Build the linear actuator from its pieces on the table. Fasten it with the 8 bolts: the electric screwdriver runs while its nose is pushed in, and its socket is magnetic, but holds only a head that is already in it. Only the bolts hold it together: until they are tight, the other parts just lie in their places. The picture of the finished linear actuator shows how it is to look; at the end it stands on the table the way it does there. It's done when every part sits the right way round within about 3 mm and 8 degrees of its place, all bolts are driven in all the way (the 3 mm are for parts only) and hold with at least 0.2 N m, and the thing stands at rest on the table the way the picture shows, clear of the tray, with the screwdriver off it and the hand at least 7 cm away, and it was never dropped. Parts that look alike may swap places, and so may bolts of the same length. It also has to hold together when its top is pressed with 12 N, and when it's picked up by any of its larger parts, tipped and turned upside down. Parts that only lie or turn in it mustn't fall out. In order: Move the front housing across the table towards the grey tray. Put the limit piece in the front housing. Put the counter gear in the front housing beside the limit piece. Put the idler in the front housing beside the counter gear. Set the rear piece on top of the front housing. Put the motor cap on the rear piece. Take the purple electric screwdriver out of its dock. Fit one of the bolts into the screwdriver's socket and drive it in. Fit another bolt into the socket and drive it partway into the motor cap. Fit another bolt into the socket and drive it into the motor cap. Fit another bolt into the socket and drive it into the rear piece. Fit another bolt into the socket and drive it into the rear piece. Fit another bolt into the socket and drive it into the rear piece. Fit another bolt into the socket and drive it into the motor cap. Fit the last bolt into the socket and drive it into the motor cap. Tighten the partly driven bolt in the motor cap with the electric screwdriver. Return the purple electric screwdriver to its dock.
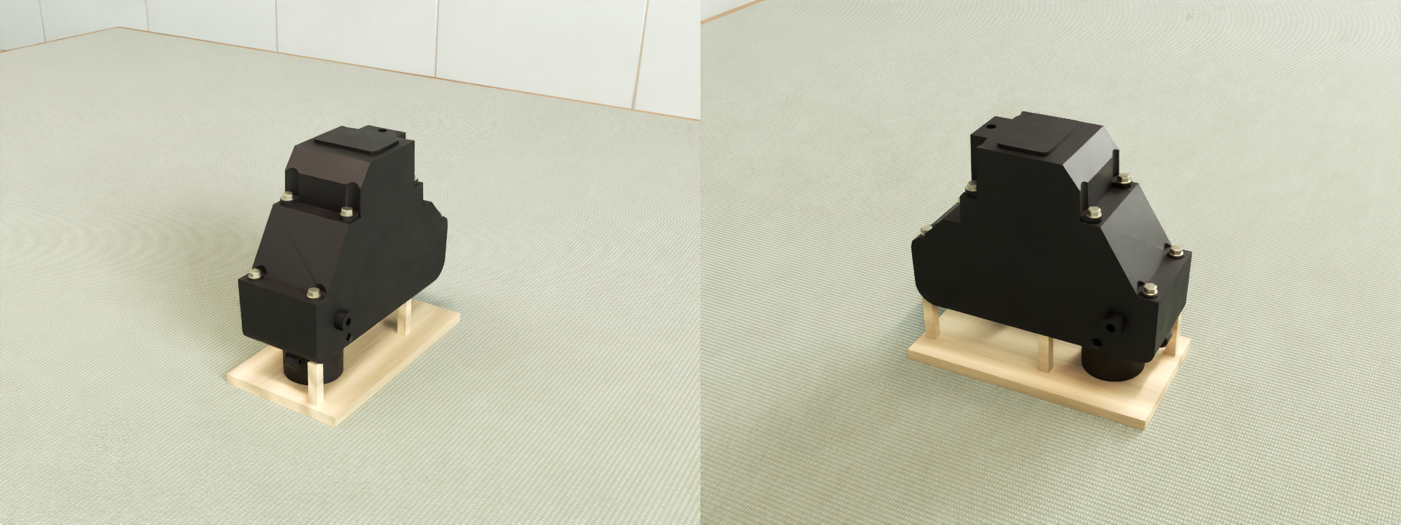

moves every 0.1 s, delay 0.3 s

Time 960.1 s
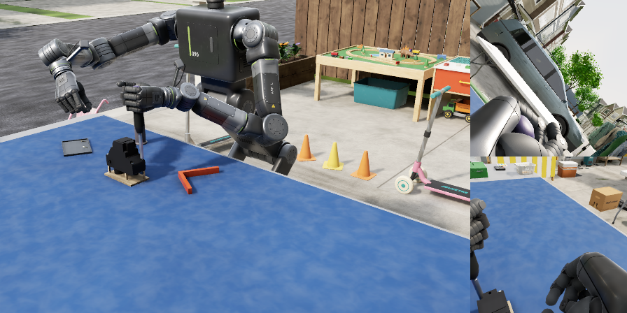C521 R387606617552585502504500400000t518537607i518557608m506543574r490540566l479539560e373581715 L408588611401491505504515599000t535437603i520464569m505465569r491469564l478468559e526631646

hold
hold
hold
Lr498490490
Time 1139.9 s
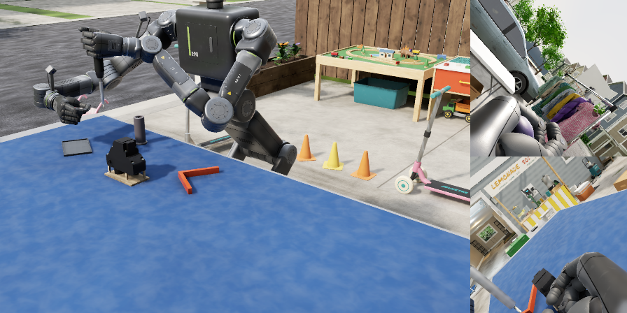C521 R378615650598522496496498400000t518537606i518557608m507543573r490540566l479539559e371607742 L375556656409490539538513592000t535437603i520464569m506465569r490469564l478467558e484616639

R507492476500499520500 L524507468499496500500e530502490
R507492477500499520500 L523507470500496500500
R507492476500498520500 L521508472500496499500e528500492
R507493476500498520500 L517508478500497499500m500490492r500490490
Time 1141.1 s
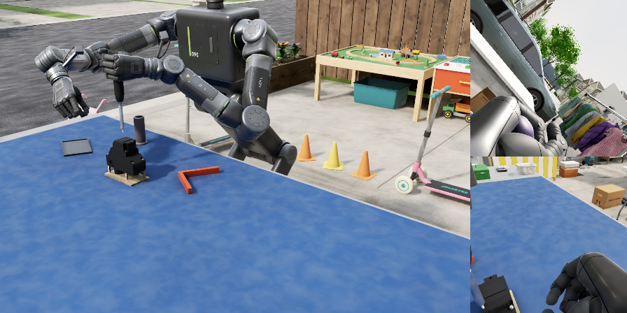C521 R383611622555584503505500400000t518537606i518557608m507543573r490540566l479539559e371585720 L393568629404489527526513596000t536437603i520464569m506465569r491469564l478467558e510621633

hold
hold
hold
Li501490487
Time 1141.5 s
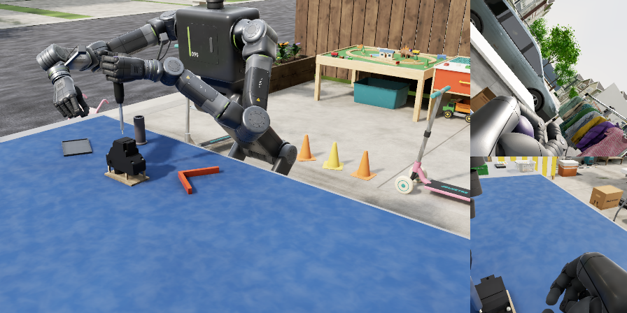C521 R384611621552585502505500400000t518537606i518557608m507543573r490540566l479539559e371584719 L393569629404489527526513596000t536437603i520464569m506465569r491469564l478467558e510622634

hold
hold
hold
Lm499491491
Ll501492490
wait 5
Lm500490491
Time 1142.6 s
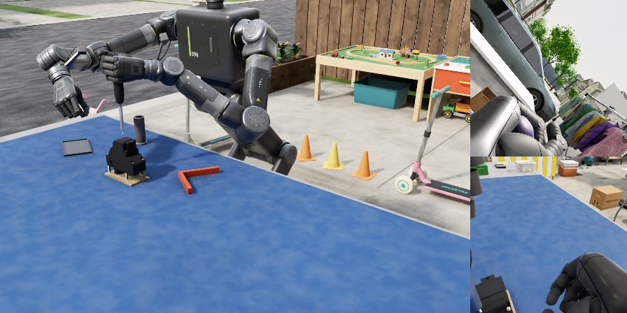C521 R384611621552585502505500400000t518537606i518557608m507543573r490540566l479539559e371584719 L393569629404489527526513596000t535437603i520464569m505465569r491469564l478467558e510622634

hold
Ll500493490
hold
hold
Lr498490491
hold
hold
Lr499490490
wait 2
Lm500490492
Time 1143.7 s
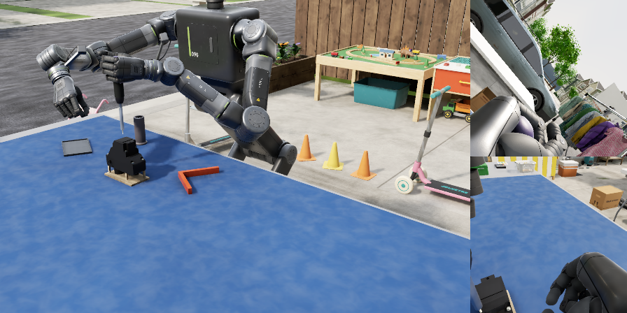C521 R384611621552585502505500400000t518537606i518557608m507543573r490540566l479539559e371584719 L393569629404489527526512596000t535437603i520464569m505465569r490469565l477467558e510622634

hold
hold
hold
Lr500490490
hold
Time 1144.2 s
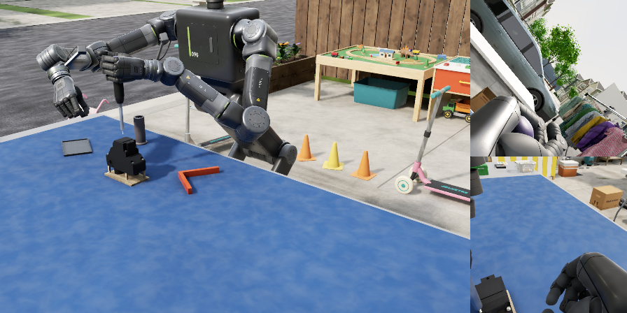C521 R384611621552585502505500400000t518537606i518557608m507543573r490540566l479539559e371584719 L393569629404489527526512596000t535437603i520464569m505465569r491469565l477467558e510622634

Li502491486l501492490
hold
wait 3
L500499501m501491491r499490490
L499503502i501491486
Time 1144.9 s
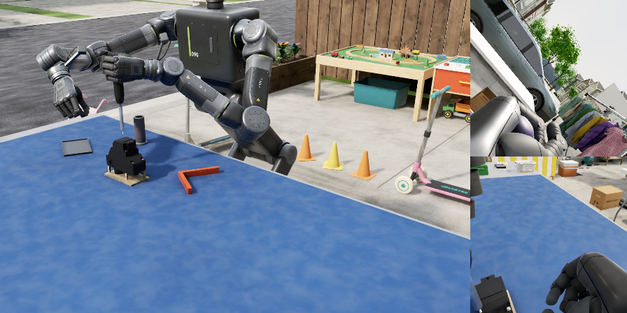C521 R384611621552585502505500400000t518537606i518557608m507543573r490540566l479539559e371584719 L393569629404489527526512596000t536437603i520464569m505465569r491469565l478467558e510622634

L499508502
L500513502
L501513502m500490491
L501511501
L501507499
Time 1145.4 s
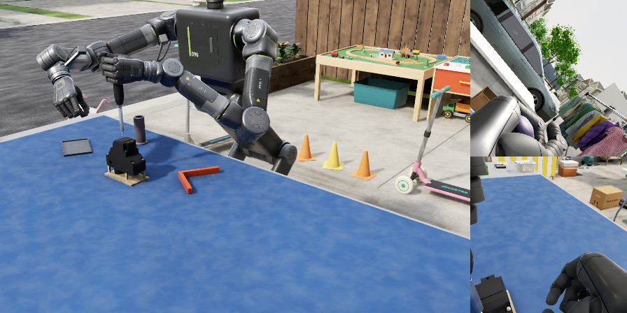C521 R384611621552585502505500400000t518537606i518557608m507543573r490540566l479539559e371584719 L393571629404489527526512596000t535437603i520464569m506465569r491469565l478467558e510623635

Lm499490491
hold
Ll500493491
hold
